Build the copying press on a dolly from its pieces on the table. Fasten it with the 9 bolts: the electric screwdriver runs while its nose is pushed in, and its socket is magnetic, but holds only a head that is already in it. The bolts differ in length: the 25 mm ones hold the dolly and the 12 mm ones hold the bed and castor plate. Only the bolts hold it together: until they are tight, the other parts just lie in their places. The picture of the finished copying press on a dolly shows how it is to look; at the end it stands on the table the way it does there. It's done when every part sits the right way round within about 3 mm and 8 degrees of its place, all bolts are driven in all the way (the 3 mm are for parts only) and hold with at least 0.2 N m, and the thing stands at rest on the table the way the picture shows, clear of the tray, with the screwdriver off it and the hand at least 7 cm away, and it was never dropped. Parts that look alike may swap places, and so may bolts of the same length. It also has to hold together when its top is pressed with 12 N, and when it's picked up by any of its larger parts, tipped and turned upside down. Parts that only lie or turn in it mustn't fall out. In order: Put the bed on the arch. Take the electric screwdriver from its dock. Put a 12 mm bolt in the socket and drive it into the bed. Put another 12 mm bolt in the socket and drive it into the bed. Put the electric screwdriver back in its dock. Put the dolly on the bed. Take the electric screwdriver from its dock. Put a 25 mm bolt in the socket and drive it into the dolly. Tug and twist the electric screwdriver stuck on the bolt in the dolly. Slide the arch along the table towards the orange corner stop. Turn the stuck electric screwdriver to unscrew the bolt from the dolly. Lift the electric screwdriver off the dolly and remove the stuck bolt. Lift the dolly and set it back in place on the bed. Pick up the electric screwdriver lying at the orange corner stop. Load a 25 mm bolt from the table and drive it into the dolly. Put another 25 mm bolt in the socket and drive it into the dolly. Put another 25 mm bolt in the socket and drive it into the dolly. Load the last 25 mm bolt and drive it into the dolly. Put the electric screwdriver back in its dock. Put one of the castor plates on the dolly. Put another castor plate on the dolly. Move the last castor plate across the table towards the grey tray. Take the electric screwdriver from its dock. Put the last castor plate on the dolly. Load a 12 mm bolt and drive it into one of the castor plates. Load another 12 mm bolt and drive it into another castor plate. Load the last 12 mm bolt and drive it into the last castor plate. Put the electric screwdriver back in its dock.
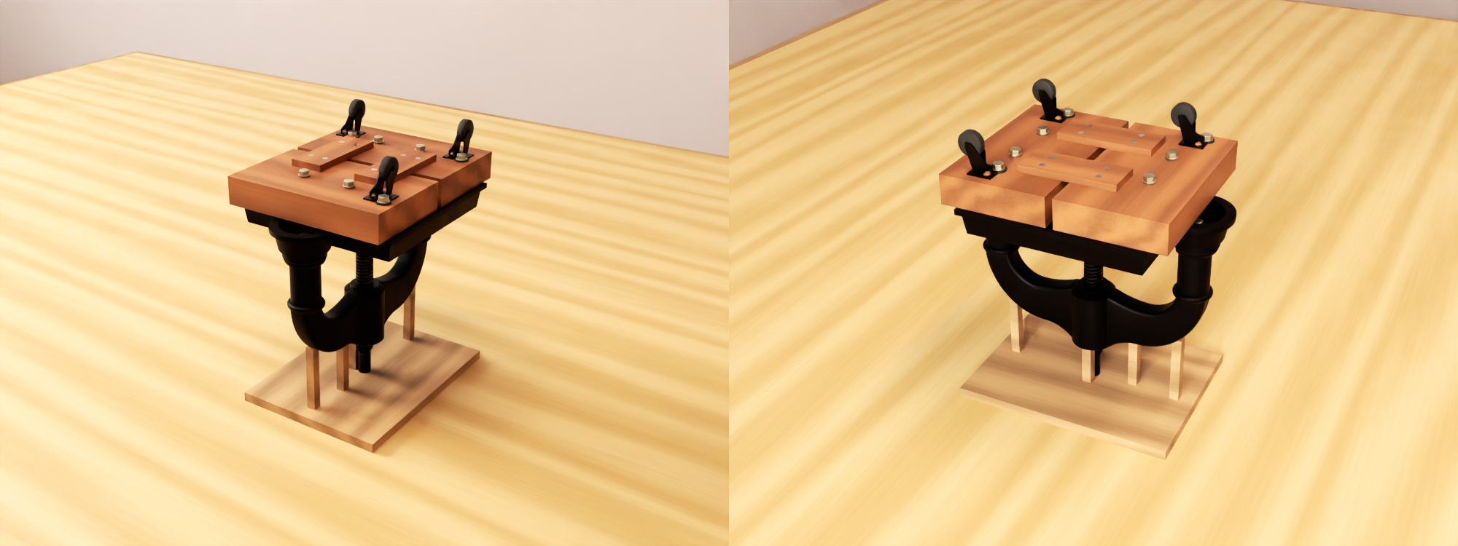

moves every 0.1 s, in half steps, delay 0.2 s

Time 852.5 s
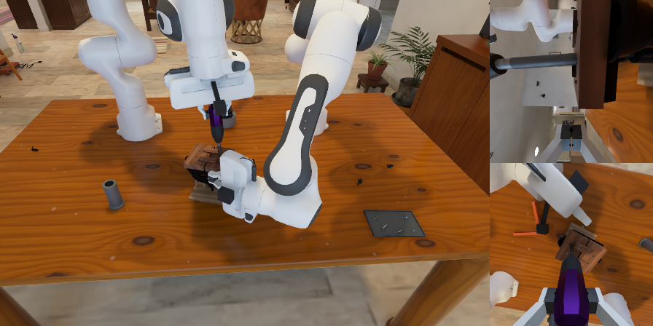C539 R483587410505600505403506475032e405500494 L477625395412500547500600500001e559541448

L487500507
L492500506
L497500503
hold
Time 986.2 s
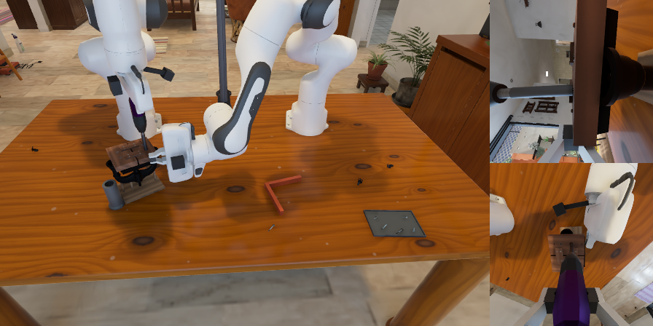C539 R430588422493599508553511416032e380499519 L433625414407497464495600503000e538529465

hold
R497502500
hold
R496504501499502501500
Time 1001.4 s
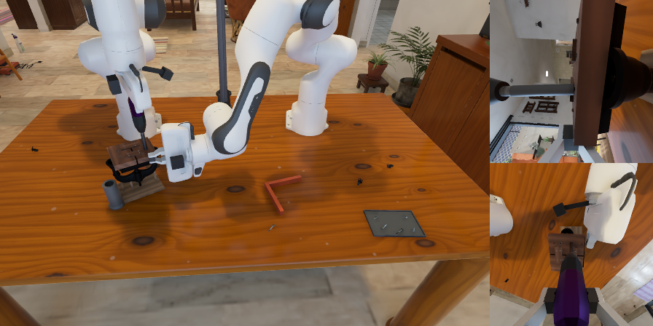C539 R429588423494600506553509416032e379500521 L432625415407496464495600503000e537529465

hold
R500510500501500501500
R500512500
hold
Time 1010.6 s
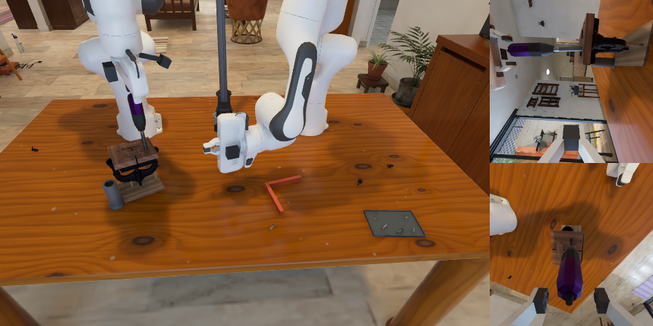C539 R429579423495600506553508416052e377501524 L473620421407497464495600503000e555513475

R500490500
hold
hold
hold
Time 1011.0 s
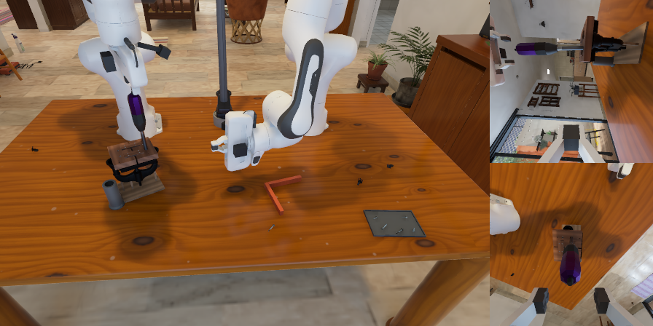C539 R430574423495600506553508416052e377501525 L478619422407497464495600503000e556511477

hold
hold
hold
hold
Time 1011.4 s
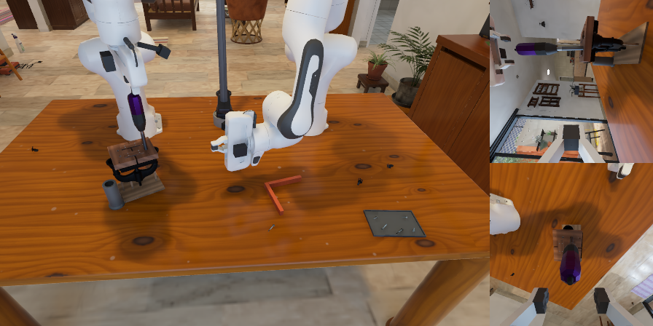C539 R430574423495600506553508416052e377501525 L477619422407496464495600503000e556511476

hold
hold
hold
hold
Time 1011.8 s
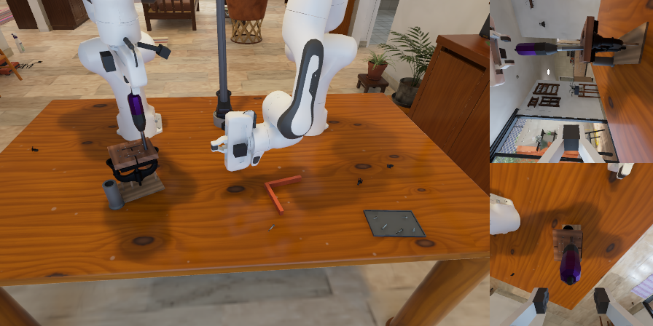C539 R430574423494600506553508416052e377501525 L477619422407496464495600503000e556511476

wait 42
L503500500
R497498497 L508500497
R490498493500500500528 L517500494500502500540
R480496489 L532502490500506500540
R472494483501500496500 L548504486499508499540
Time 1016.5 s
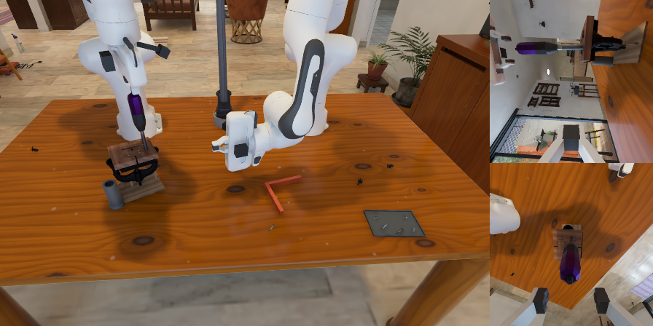C539 R429574422494600506553508416052e377501524 L479619421407496464495600503000e557511476

R462496476503502491500 L565504480499510499540
R453500471504502487500 L573504477499512499537
R448506471507502484500 L580506473499512499500
R443516472507504482500 L582506474499512499500
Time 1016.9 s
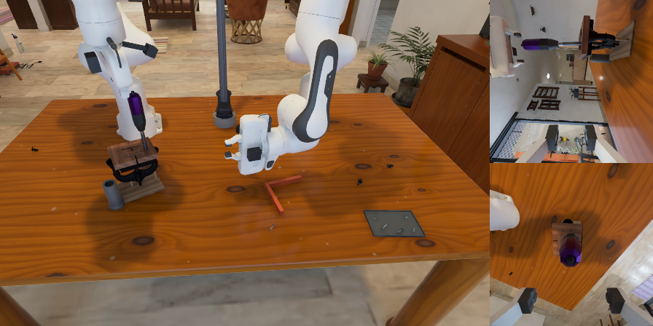C539 R421573417500600508553507415080e376501523 L492620417404497471497600502044e562511475

R445530479507504479500 L585508474499512499500
R445542488507504479500 L586508473499514499500
R449552495507504482500 L583510473499514499500
R455560500506502483500 L582508471499514499500
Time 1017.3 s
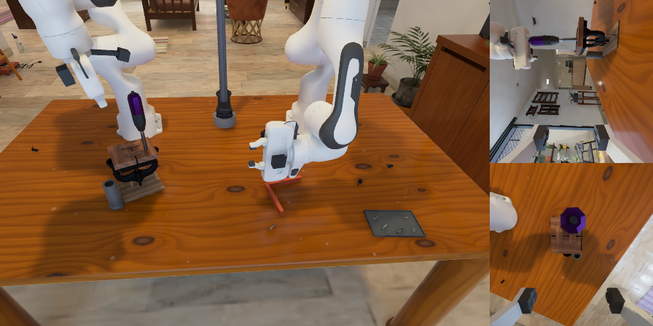C539 R410577413514598513552504415080e375500521 L508622413402498478498600502052e567513472

R469564506504502484500 L580508473499512499500
R480564511504502487500 L579508474499512499500
R497564514 L568508480499510499500
R509564514501502499500 L554506483499508499500
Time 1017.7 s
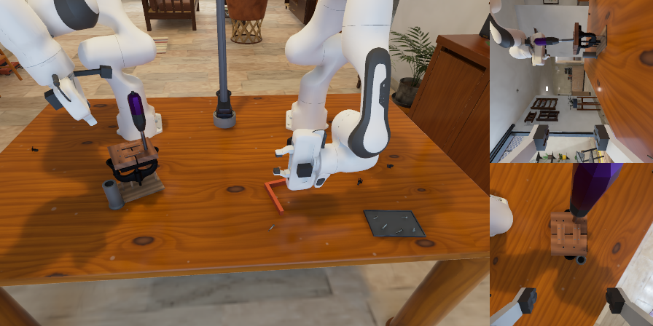C539 R402592414528595517551501414080e374500517 L527624407401500489499600501052e576517466

R520566514 L534506488
R523564514500500500500 L520504494499504501500
R523558514 L507502499
R520550514 L503500497500500500500
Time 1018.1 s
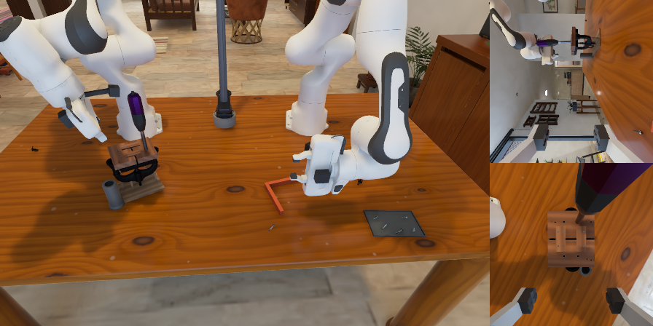C539 R405606417529594518551501414080e377499511 L536625404400500493500600500052e579520464

R520542514
R517534511
R514526508
R510518507
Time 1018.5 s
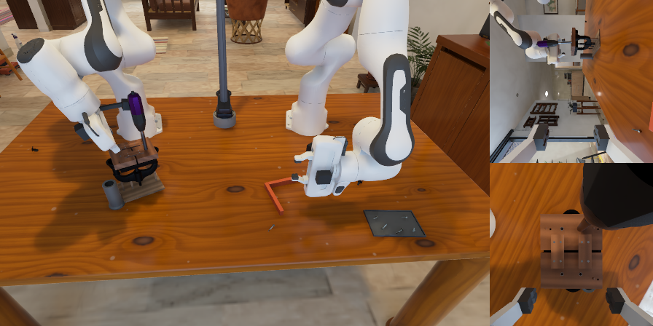C539 R409615420529594518551501414080e379499508 L536625404400500493500600500052e579520464

R506512506
R504506504
hold
R500500500
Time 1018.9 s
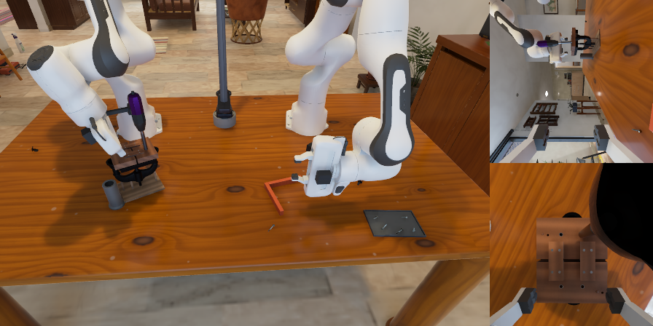C539 R411619421529594518551501414080e380498505 L536625404400500493500600500052e579520464

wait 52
R500502500
R503502500
R506506503
R509508503
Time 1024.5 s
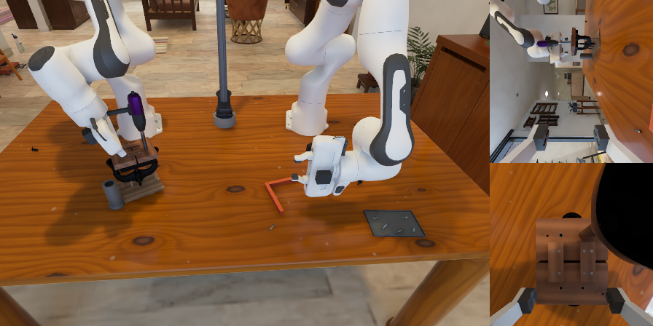C539 R411619421529594518551501414080e380498505 L536625404400500493500600500052e579520464

R509512506500500497500
R510512507
R509512506
R506510503
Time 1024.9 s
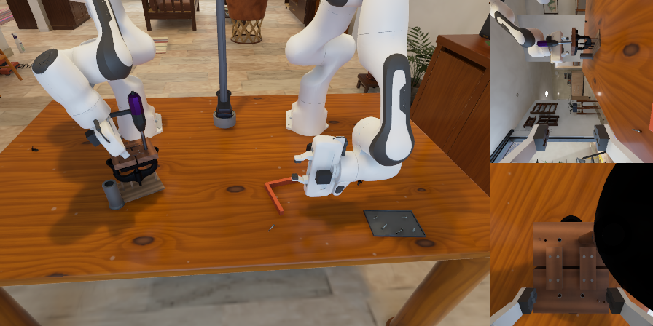C539 R413621422530594518550500414080e381498504 L536625404400500493500600500052e579520464

R504508501
R504504501
hold
R501502501
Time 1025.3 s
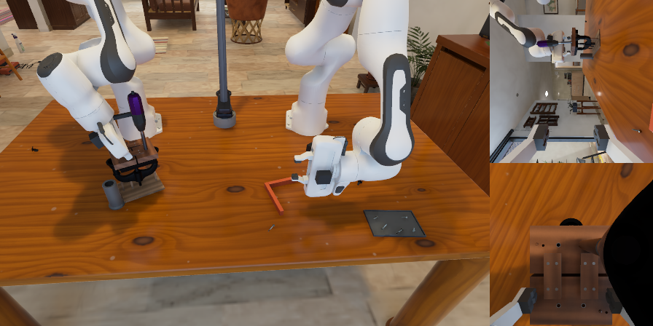C539 R414623422530594518551500414080e382498502 L536625404400500493500600500052e579520464

hold
R500502500
hold
hold
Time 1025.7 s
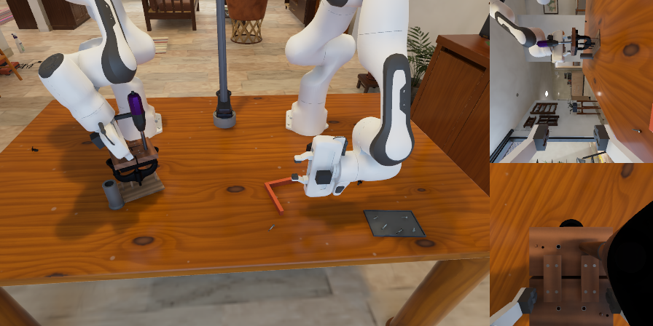C539 R414623423530594518551500414080e382498502 L536625404400500493500600500052e579520464

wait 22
R500502500
hold
R499502501
R499500501500500500460
R500500500500500500460
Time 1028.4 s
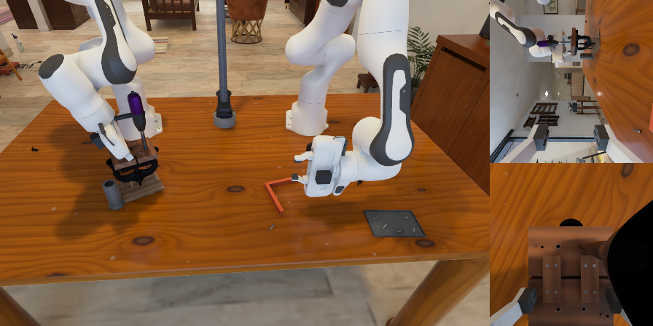C539 R414624423530594518551500414080e382498502 L536625404400500493500600500052e579520464

R500500500500500500460
R500500500500500500460
R500500500500500500490
R500500500500500500490
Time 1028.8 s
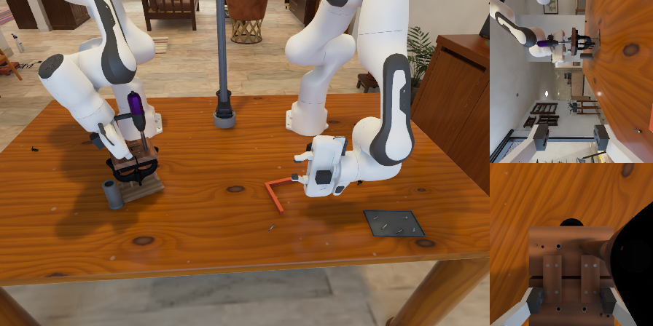C539 R414624423530594518550500414064e382498502 L536625404400500493500600500052e579520464

R500500500500500500490
hold
hold
hold
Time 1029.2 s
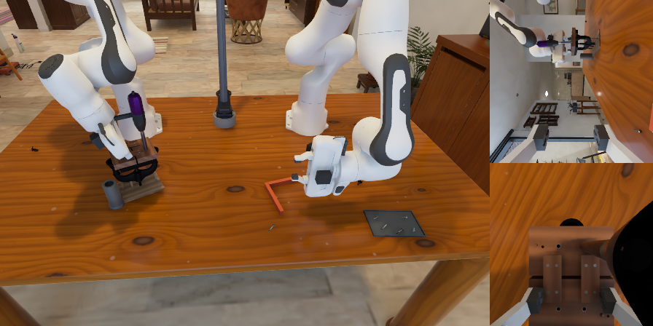C539 R414624423530594518550500414064e382498502 L536625404400500493500600500052e579520464

hold
hold
hold
hold
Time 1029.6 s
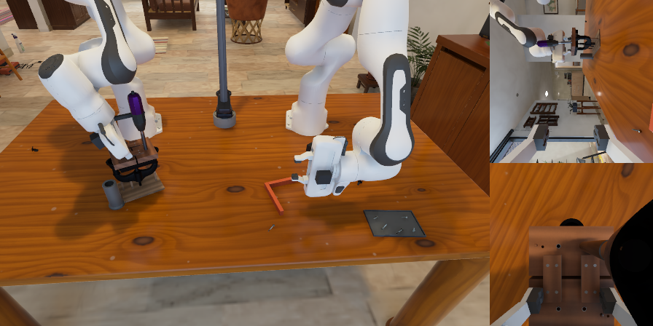C539 R414624423530594518550500414064e382498502 L536625404400500493500600500052e579520464

hold
hold
hold
hold
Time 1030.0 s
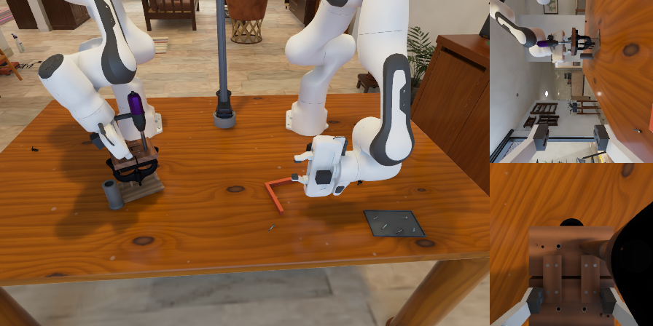C539 R414624423530594518550500414064e382498502 L536625404400500493500600500052e579520464

hold
hold
hold
hold
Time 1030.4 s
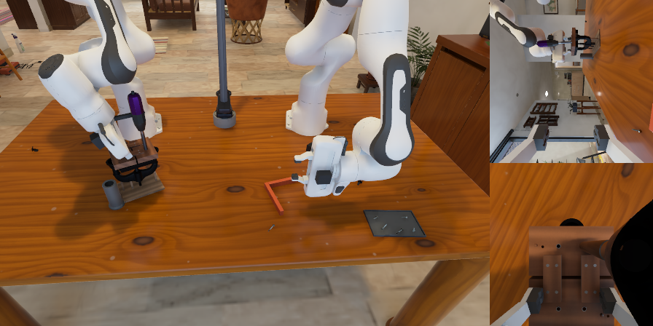C539 R414624423530594518550500414064e382498502 L536625404400500493500600500052e579520464

hold
hold
hold
hold
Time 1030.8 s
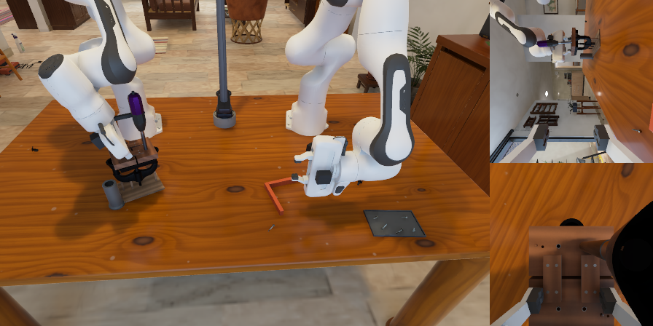C539 R414624423530594517550500414064e382498502 L536625404400500493500600500052e579520464

hold
hold
hold
hold
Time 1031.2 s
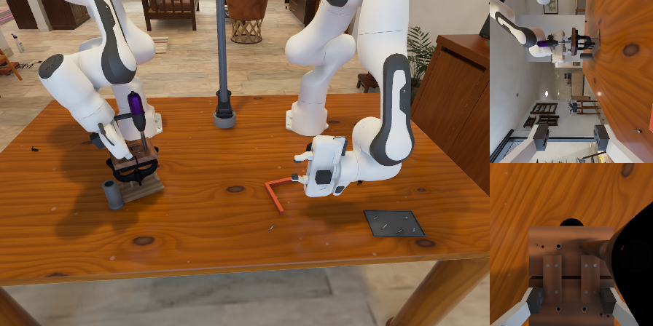C539 R414624423530594517550500414064e382498502 L536625404400500493500600500052e579520464

hold
hold
hold
hold
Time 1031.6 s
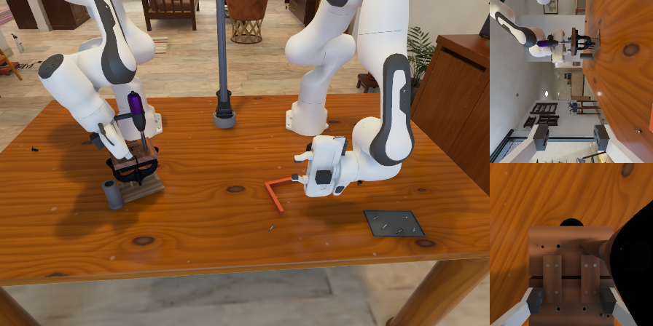C539 R414624423530594517550500414064e382498502 L536625404400500493500600500052e579520464

hold
hold
hold
hold
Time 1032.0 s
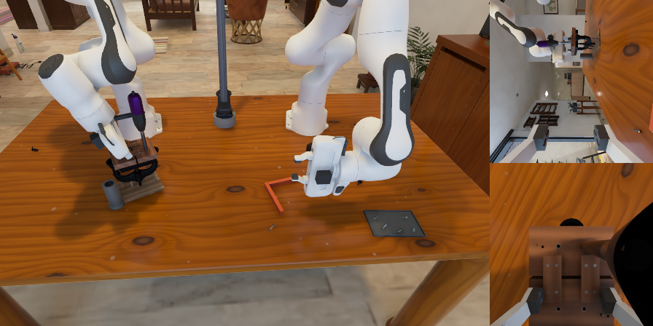C539 R414624423530594517550500414064e382498502 L536625404400500493500600500052e579520464

hold
hold
hold
hold
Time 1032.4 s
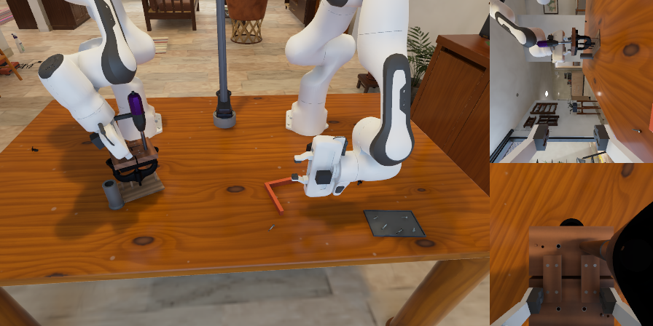C539 R414624423530594517550500414064e382498502 L536625404400500493500600500052e579520464

hold
hold
hold
hold
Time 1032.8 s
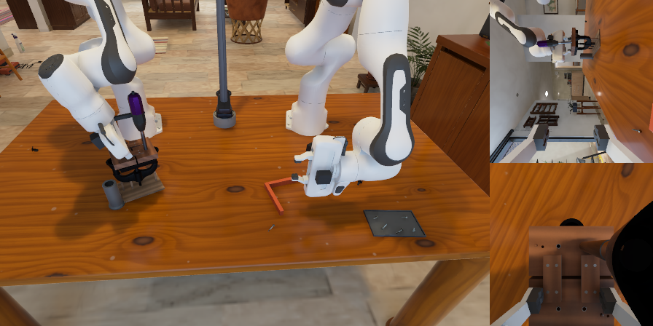C539 R414624423530594517550500414064e382498502 L536625404400500493500600500052e579520464

hold
hold
hold
hold
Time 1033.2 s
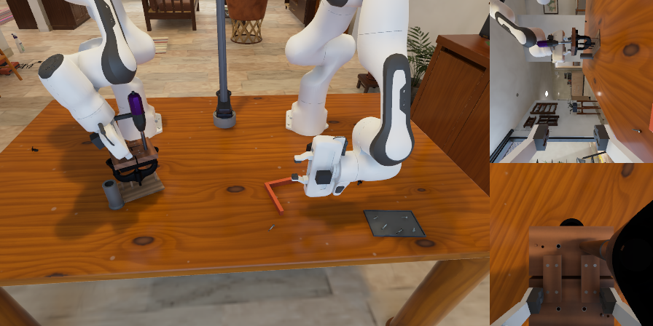C539 R414624423530594518550500414064e382498502 L536625404400500493500600500052e579520464

hold
hold
hold
hold
